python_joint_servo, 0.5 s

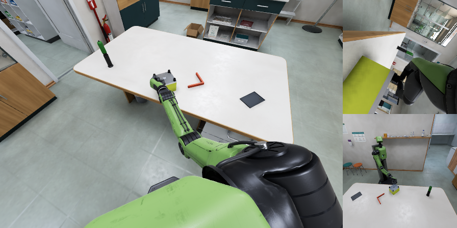R joints 27 0 66 -11 -83, 750 -203 881, 78 -60 -18, 61 79 1, 0, tips 17 40 106, 20 51 108, 6 43 70, -10 41 62. Torso joints 691. Base. Head -22 56. Camera 116 -27 1435, 52 -21 -83, -38 -93 0
arm.servo_j([0.474, 0.002, 1.149, -0.195, -1.454])
arm.gripper.move(0.000)
arm.move_thumb(0.017, 0.040, 0.106)
arm.move_index(0.020, 0.051, 0.108)
arm.move_middle(0.006, 0.043, 0.070)
arm.move_ring(-0.010, 0.041, 0.062)
torso.move(0.691)
base.move(0.000, 0.000, 0.000)
head.move(-0.385, 0.977)

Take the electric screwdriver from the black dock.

arm.servo_j([0.462, -0.003, 1.167, -0.201, -1.458])
arm.move_thumb(0.018, 0.041, 0.105)
arm.move_index(0.020, 0.050, 0.107)
head.move(-0.385, 0.975)
